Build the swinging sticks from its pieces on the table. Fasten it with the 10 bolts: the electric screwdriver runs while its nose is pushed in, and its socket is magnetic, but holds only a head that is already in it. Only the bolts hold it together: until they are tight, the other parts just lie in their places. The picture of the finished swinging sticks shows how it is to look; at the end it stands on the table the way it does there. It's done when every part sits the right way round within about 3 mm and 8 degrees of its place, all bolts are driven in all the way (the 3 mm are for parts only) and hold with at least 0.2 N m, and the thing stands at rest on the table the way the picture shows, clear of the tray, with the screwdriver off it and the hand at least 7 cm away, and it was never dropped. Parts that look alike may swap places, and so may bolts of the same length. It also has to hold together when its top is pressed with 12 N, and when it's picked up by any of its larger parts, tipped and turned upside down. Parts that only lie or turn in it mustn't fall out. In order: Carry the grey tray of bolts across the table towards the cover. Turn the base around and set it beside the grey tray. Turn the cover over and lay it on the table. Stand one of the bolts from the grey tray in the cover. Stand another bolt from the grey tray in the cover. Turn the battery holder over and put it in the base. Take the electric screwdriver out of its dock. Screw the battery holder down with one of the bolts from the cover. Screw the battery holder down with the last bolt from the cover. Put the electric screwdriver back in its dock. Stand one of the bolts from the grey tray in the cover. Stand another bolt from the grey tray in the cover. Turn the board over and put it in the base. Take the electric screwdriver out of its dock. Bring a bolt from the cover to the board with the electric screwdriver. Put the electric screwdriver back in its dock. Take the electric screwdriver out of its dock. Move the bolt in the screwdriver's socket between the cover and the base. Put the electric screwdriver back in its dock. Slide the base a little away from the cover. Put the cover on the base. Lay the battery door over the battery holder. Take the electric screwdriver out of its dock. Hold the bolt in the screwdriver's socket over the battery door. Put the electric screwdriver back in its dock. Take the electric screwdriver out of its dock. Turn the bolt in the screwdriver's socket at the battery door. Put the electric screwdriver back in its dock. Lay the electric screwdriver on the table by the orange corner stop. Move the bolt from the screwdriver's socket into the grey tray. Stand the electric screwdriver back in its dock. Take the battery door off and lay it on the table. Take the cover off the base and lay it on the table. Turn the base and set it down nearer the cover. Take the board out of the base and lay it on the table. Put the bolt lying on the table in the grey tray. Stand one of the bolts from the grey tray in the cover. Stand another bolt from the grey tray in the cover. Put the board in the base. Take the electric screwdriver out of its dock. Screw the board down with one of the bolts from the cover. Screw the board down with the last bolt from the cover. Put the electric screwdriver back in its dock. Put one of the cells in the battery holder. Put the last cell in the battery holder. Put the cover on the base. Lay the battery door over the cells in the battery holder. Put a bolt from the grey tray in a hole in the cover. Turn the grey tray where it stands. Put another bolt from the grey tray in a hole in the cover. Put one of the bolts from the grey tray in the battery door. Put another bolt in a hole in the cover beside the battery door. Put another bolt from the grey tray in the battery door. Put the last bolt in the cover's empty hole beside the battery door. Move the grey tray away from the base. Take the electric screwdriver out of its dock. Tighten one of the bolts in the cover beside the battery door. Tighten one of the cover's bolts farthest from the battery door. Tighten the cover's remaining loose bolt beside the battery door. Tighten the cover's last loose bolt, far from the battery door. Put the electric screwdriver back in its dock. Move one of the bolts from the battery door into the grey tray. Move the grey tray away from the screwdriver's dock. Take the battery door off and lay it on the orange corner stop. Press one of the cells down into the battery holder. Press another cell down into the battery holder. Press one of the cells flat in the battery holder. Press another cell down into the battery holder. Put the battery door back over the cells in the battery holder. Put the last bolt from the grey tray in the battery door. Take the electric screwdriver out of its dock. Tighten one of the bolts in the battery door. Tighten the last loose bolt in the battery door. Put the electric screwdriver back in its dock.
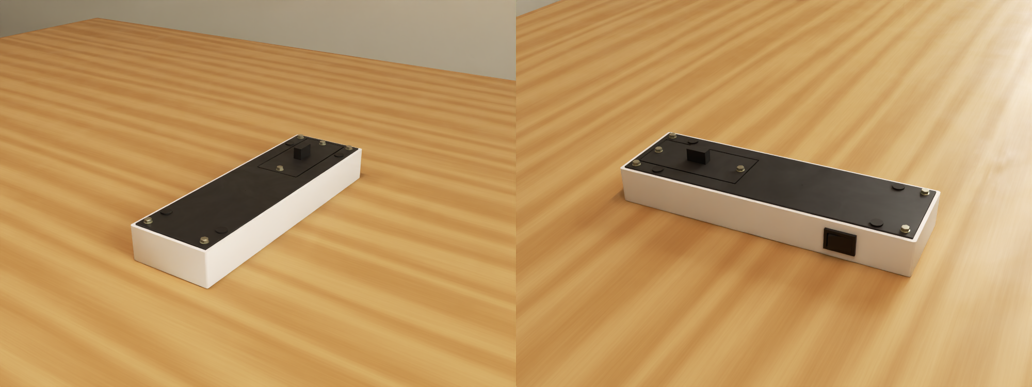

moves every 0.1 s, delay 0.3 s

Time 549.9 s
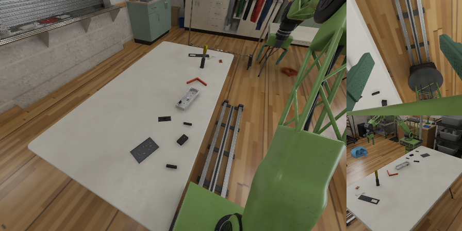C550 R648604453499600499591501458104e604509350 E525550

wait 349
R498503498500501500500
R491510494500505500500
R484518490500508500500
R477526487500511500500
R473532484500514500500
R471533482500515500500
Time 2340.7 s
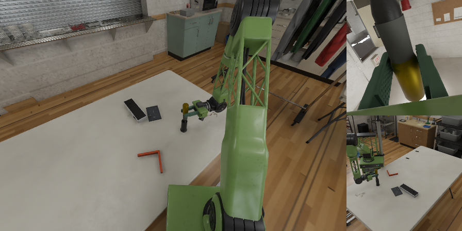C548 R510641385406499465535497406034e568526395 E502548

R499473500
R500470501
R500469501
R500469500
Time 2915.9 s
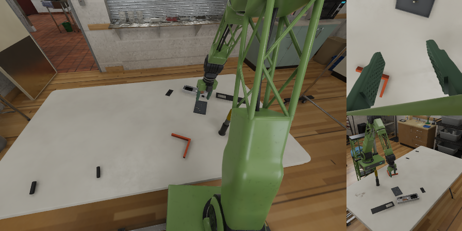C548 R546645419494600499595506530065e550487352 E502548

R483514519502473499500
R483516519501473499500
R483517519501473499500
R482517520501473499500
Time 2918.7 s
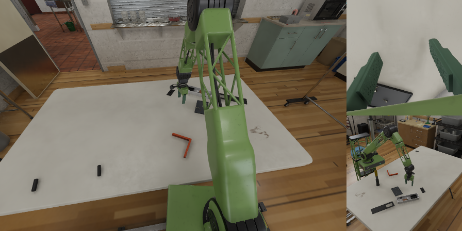C548 R516677454500600502462499592073e527519388 E502548

B501484557
B501482563
B500480569
B499479573
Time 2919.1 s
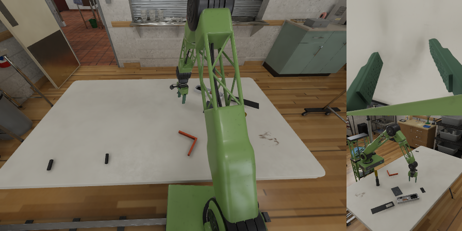C548 R516677454501600502462499592073e527519388 E502548

B498478576
B496477578
B494477579
B493477579
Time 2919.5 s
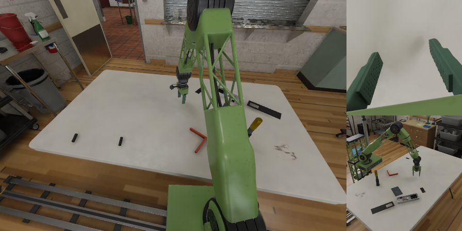C548 R516677454501600502462499592073e527519388 E502548

B493478578
B492480575
B490482571
B490484567
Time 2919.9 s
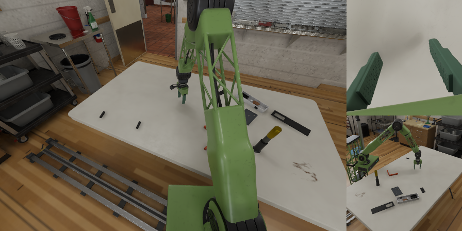C548 R516677454501600502462499592073e527519388 E502548

B490485562
B491487556
B492490548
B493493540
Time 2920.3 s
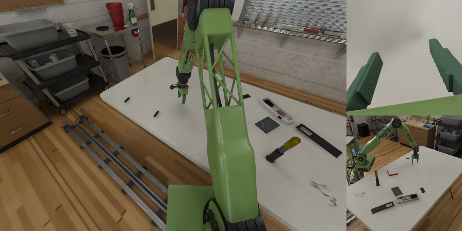C548 R516677454501600502462499592073e527519388 E502548

B494494532
B496495523
B497497514
hold
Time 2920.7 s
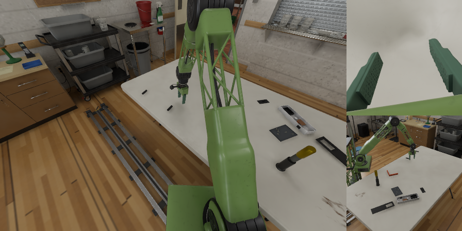C548 R516677454501600502462499592073e527519388 E502548

hold
hold
hold
hold
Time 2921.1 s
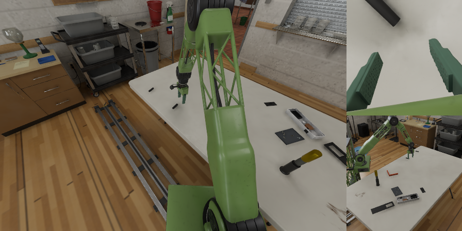C548 R516677454501600502462499592073e527519389 E502548

hold
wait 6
R503500501
R511501502500502500500
R516502502
